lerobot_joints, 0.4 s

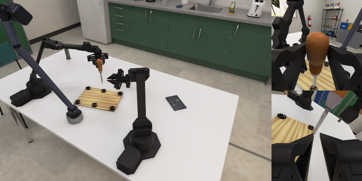R joints 39 20 110 94 55 24, 330 -33 891, -15 93 -33, 83 30 48, 14. L joints 38 30 75 82 92 74, 310 15 1014, -67 -73 -12, -74 68 -1, 37. Camera -491 -757 1633, 68 40 -62, 52 -86 0
{"right_j1.pos": 39.5, "right_j2.pos": 19.7, "right_j3.pos": 110.0, "right_j4.pos": 93.6, "right_j5.pos": 54.6, "right_j6.pos": 24.2, "right_grip.pos": 21, "left_j1.pos": 38.4, "left_j2.pos": 30.3, "left_j3.pos": 74.9, "left_j4.pos": 82.2, "left_j5.pos": 92.0, "left_j6.pos": 73.7, "left_grip.pos": 55}

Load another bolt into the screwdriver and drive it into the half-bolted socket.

{"right_j1.pos": 35.3, "right_j2.pos": 20.9, "right_j3.pos": 106.2, "right_j4.pos": 83.6, "right_j5.pos": 56.3, "right_j6.pos": 14.9, "right_grip.pos": 21, "left_j1.pos": 38.4, "left_j2.pos": 34.8, "left_j3.pos": 75.4, "left_j4.pos": 82.6, "left_j5.pos": 88.8, "left_j6.pos": 68.9, "left_grip.pos": 49}
